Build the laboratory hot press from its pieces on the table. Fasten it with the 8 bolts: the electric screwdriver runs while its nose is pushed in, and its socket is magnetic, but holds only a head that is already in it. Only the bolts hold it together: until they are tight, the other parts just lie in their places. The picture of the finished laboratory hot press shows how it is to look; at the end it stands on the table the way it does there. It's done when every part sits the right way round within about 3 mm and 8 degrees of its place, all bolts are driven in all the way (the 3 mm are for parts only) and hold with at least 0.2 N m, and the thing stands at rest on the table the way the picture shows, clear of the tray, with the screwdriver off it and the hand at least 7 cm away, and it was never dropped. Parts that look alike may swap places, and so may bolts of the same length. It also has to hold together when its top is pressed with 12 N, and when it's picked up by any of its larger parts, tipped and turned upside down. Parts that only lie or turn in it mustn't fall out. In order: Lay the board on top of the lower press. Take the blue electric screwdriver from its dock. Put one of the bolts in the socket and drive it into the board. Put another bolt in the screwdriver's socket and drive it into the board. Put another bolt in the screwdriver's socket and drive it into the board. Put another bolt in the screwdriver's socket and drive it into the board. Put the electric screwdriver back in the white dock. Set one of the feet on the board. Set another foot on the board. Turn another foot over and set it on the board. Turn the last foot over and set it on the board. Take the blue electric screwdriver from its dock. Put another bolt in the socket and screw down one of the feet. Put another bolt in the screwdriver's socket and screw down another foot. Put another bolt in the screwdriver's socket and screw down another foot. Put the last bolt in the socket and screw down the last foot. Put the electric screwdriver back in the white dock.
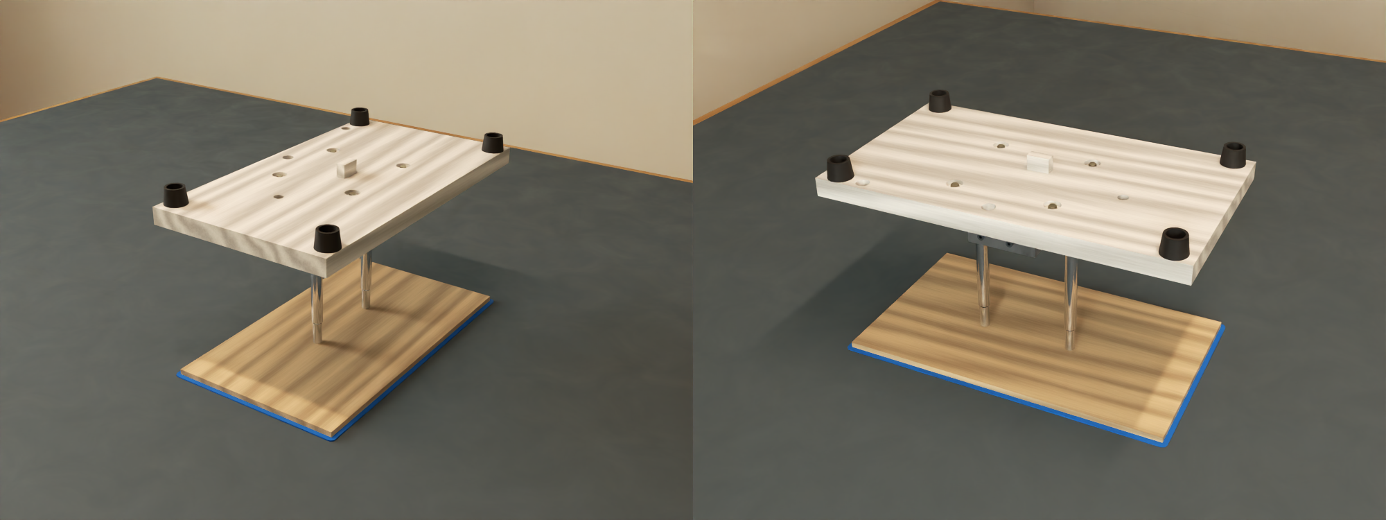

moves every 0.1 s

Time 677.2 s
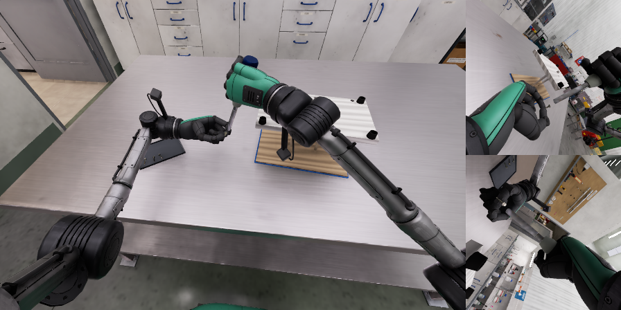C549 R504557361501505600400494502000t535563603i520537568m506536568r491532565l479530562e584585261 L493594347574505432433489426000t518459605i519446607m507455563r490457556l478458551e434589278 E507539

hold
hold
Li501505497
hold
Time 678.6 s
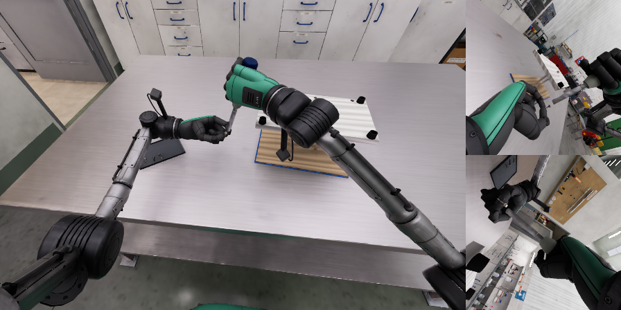C549 R504557361501505600400494502000t535563603i520537568m506536568r491532565l479530563e584585261 L493594347574505432433489426000t518459605i520446607m507455563r490457556l478458551e434589278 E507539

Rr500509487
Li500504498
hold
hold
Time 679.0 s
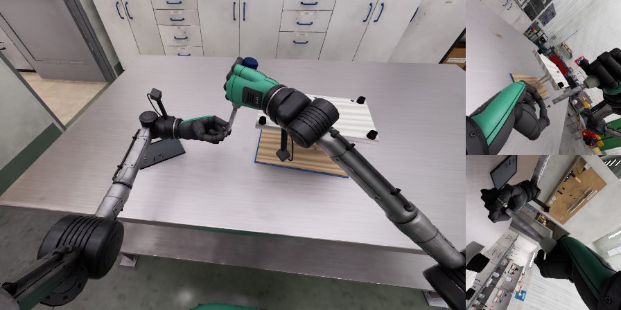C549 R504557361501505600400494502000t535563603i520537568m506536568r491532565l479530563e584585261 L493594347574505432433489426000t518459605i519447607m507455563r490457556l478458551e434589278 E507539

hold
Rr499509487
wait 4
Lt500496498
Ri501508488
hold
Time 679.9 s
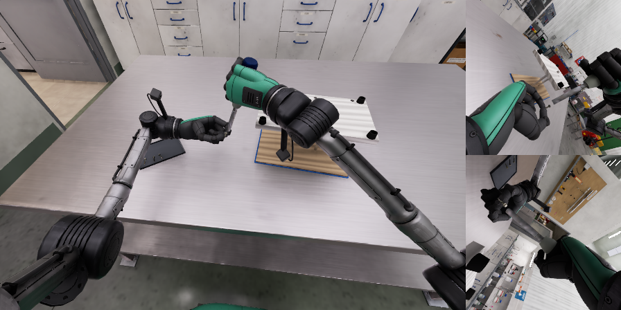C549 R504557361501505600400494502000t535563603i520537568m506536568r491532565l479530563e584585261 L493594347574505432433489426000t518459605i519447607m507455563r490457556l478458551e434589278 E507539

Rr498509487
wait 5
Rr499509487
R499499499
R497498497
hold
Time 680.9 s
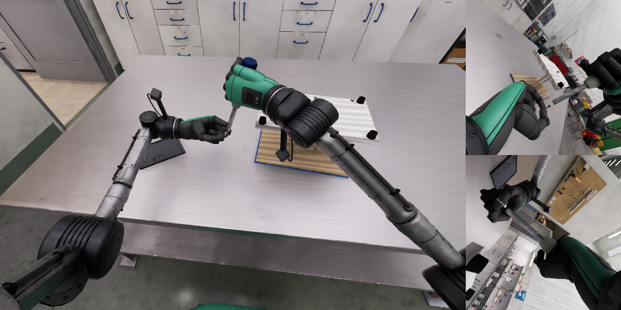C549 R503557361501505600400494501000t535563603i520537568m506536568r491532565l479530563e584586261 L493594347574505432433489426000t518459605i519447607m507455563r490457556l478458551e434589278 E507539

R500499498499502501500 L500499500
R502499499498504501500
R502500499498506500500
R503500499498509500500
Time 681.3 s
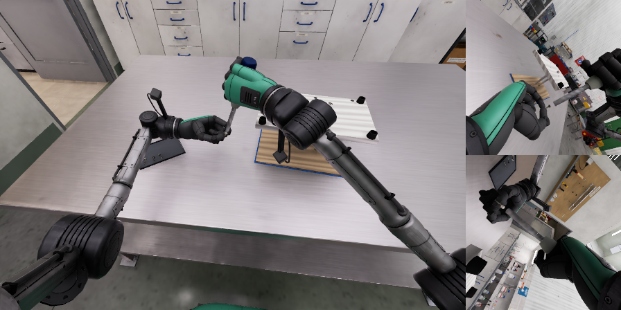C549 R504557361506506600400493507000t535563603i520537568m506536568r491532565l479530563e580588260 L493593347574505432433489426000t518459605i519447607m507455563r490457556l478458551e434589279 E507539

R504501499496512501500e473516493
R505500498496513502500
R506501498495515501500
R506501497495516501500e477507500
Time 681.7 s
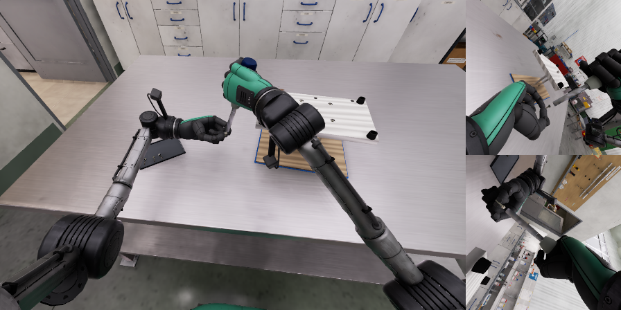C549 R507558360524512596403493525000t535563603i520537568m506536568r491532565l479530563e569594257 L493594347573505432433489426000t518459605i519447607m507455563r490457556l478458551e434589279 E507539

R506501497495517502500e483502505
R506501496495518502500e486498508
R506501495495518501500i500508487r500509487e487496510
R505500495495517501500l498511486e488494512
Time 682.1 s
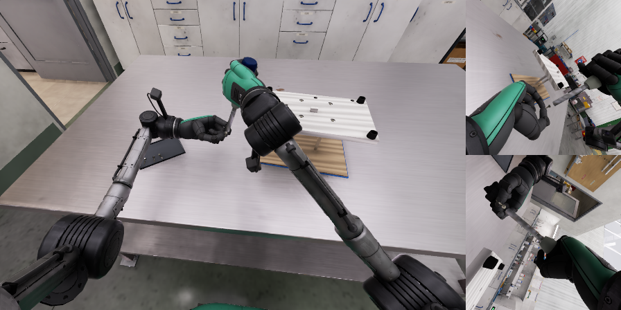C549 R510559358547519586413493549000t535563603i520537568m506536568r491532565l479530562e563593260 L493593347574505432433489426000t518459605i519447607m507455563r490457556l478458551e434589279 E507539

R505501495495517502500e488492514
R505501494495518502500e489490515
R505501494494518501500e489488516
R504501494494517501500r499509488l499511486e488487517
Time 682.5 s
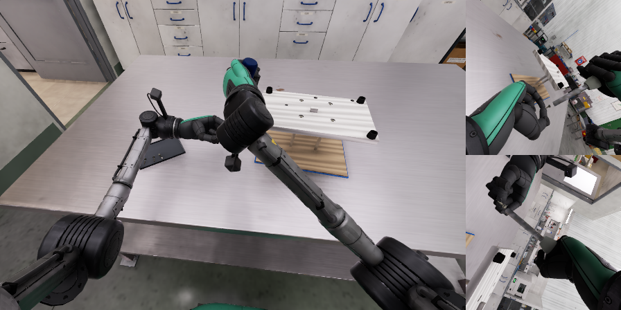C549 R513560356566525570428496569000t535563603i520537568m506536568r491532565l478530562e559589266 L493593347574505432433489426000t518459605i519447607m507455563r490457556l478458551e434589279 E507539

R503500494495517502500
R503501493495517502500e481492510
R503500493495516502500e483489511
R502500493495515502500e488487513
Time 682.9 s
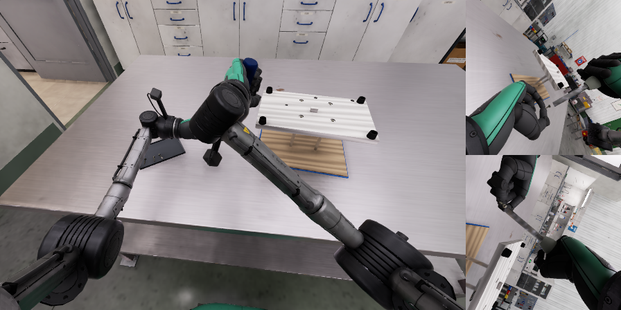C549 R516561352581531550447500585000t535563603i520537568m506536568r491532565l479530562e552585271 L493593347574505432433489426000t518459605i519447607m507455563r490457556l478458551e434589279 E507539

R502500494496514501500e492485515
R501500495497512501500m499507490e494486513
R501499496497509501500r498509488
R501499497498506501500e497491507
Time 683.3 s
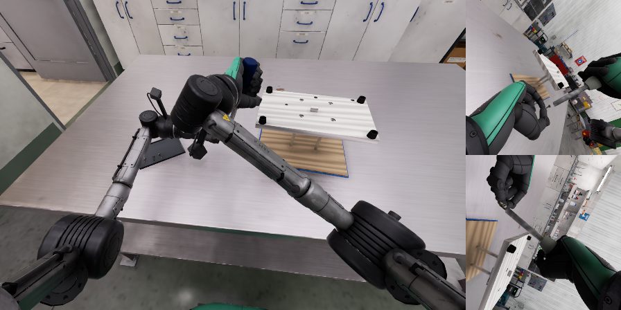C549 R516561350587534535461503592000t535563603i520537568m505536568r491532565l479530562e549580276 L493593347574505432433489426000t518459605i519447607m507455563r490457556l478458551e434589278 E507539

R500499498498504501500
R500499499499503501500e501494505
R500499499
Rr499509488
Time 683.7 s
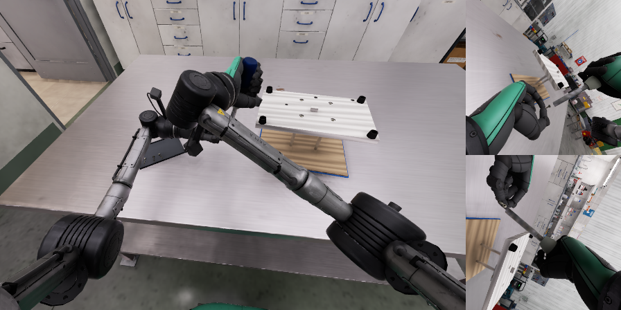C549 R517562349589535530467505594000t535563603i520537568m505536568r491532564l478530562e549577278 L493593347574505432433489426000t518459605i519447607m507455563r490457556l478458551e434589278 E507539

R500499499500500501500
hold
hold
Rm500508491
hold
hold
hold
Ri501508488
hold
hold
hold
Rm500507490
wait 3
Ri501508487
Rr500509488
hold
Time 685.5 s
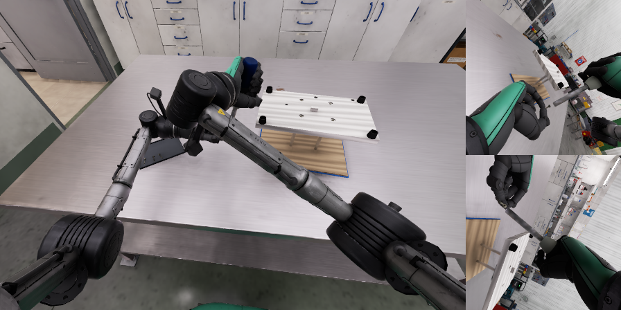C549 R517562349589535530467505594000t535563603i520538568m505536568r491532564l479530562e549577278 L493593347574505432433489426000t518459605i519447607m507455563r490457556l478458551e434589278 E507539

hold
Rr499509488
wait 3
Lt499496498
hold
Rm500508491
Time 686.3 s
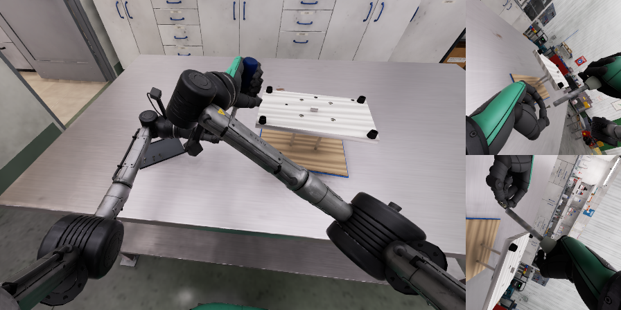C549 R517562349589535530467505594000t535563603i520538568m505536568r491532564l479530562e549577278 L493593347574505432433489426000t518459605i519446607m507455563r490457556l478458551e434589278 E507539

Rr498509488
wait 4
Ri500508487
R499501501
R499502502e503496503 Lt501496498
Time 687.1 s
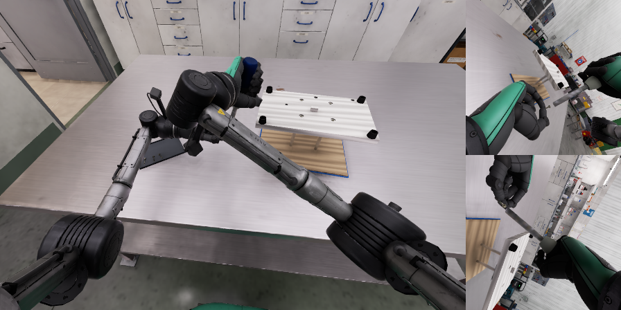C549 R517562349589535530467504594000t535563603i520538568m506536568r491532564l479530562e549577278 L493593347574505432433489426000t517459605i519446607m507455563r490457556l478458551e434589278 E507539

R498502501
R498501501e505494504
R499501501r499509488
R500500501e505494504
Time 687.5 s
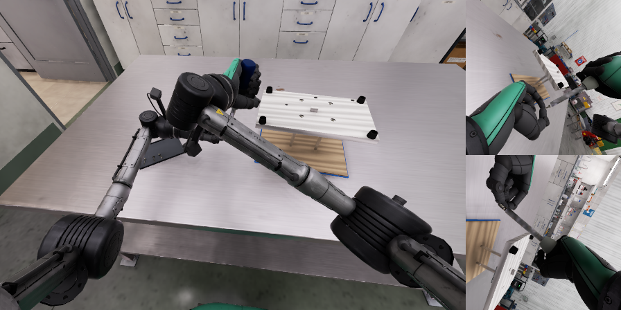C549 R516563350589535530467504594000t535563603i520538568m506536568r491532564l479530562e551575280 L493593347574505432433489426000t517459605i519446607m507455563r490457556l478458551e434589278 E507539

R500502500
R500501500
R499500500500498501500
R499499500501497501500
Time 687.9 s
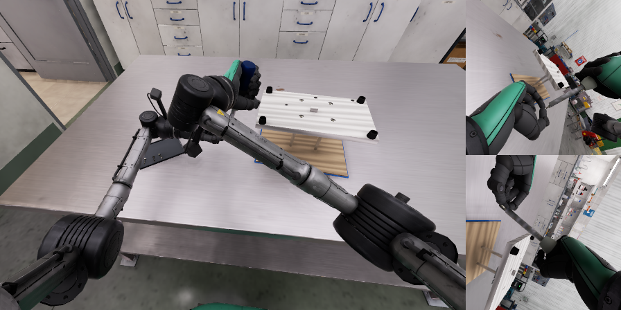C549 R516564350588535531466504594000t535563603i520538568m506536568r491532564l479530562e552574280 L493593347574505432433489426000t517459605i519446607m507455563r490457556l478458551e434589278 E507539

R499499501502495500500i501508487m500507490e509500500
R499499502502493500500
R499499503503490500500e517500499
R498499504503488499500
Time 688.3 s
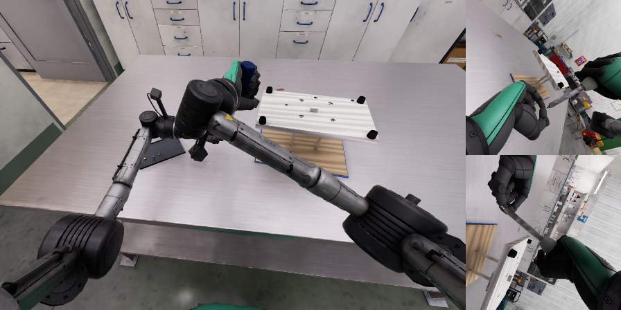C549 R515564352585534541456501590000t535563603i520538568m506536568r491532564l479530562e557575280 L493593347574505432433489426000t517459606i519446607m507455563r490457556l478458551e434589279 E507539

R498498505504486499500l500511487
R497499505504485499500
R497499506504484499500
R496499506504483499500l499511487
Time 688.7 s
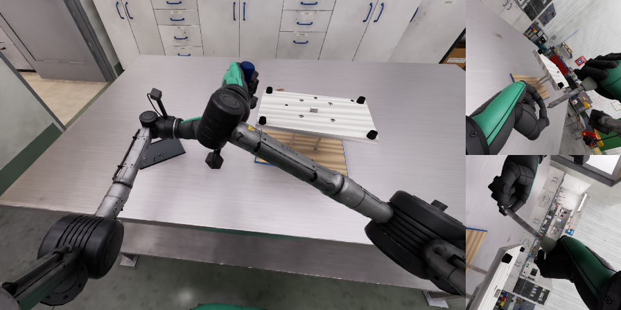C549 R513563355575529560438498578000t535563603i520538568m506536568r491532564l479530562e565576278 L493594347574505432433489426000t517459606i519446607m507455563r490457556l478458551e434589279 E507539

R496498505505483499500e523506490
R496497504505483499500
R496497504505483500500r500509489
R495497504505483500500
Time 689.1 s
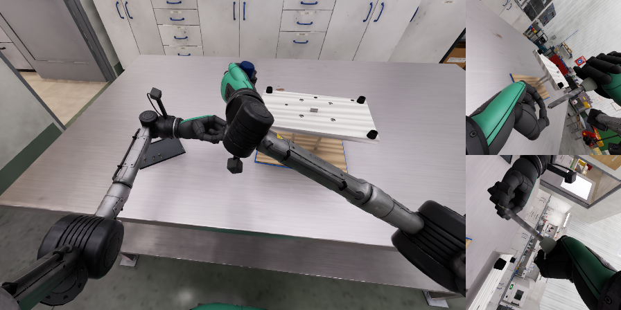C549 R511562358558523578420494560000t535563603i520538568m506536568r491532564l479530562e575577274 L493593347574505432433489426000t517459606i519446608m507455563r490457556l478458551e434589279 E507539

R495498504505483499500
R495498503505483499500r499509489
R495498503505483499500l498511487
R494497503504483499500
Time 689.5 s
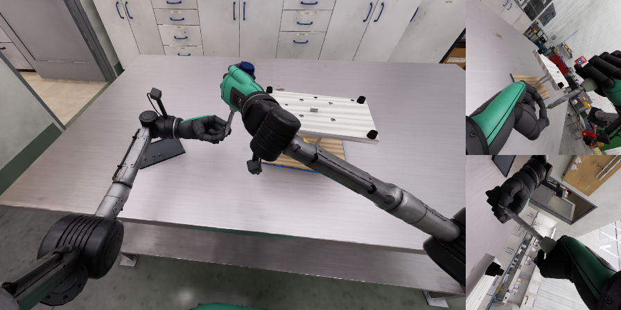C549 R508561360537516592408492538000t535563603i520538568m506536568r491532564l479530562e585576270 L493593347574505432433489426000t517459606i519446607m507455563r490457556l478458551e434589279 E507539

R494497502504483499500
R494498502504484499500m499508491
R495498501504485499500
R496499501503487499500
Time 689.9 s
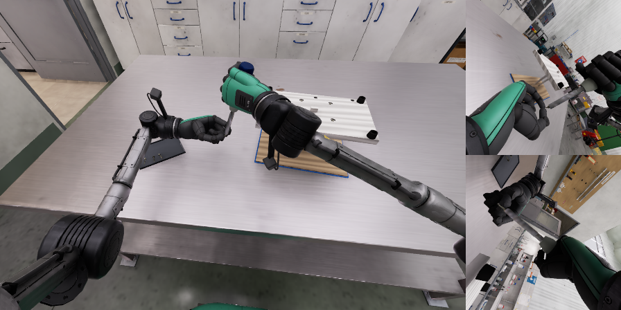C549 R504560361515509598402492515000t535563603i520538568m505536568r491532564l478530562e592572268 L493593347574505432433489426000t517459606i519446608m507455563r490457556l478458551e434589279 E507539

R497499500503489500500
R497499500502492500500
R498499500501494500500
R498499500501496500500r498509489
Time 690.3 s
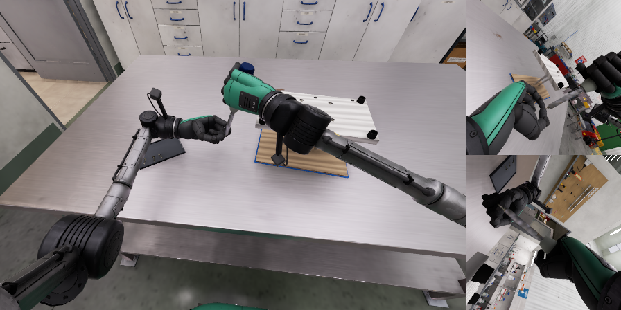C549 R502560361502506600400492502000t535563603i520538568m505536568r491532564l478530562e595570267 L493593347574505432433489426000t517459606i519446607m507455563r490457556l478458551e434589279 E507539

hold
Rm500508491
hold
hold
hold
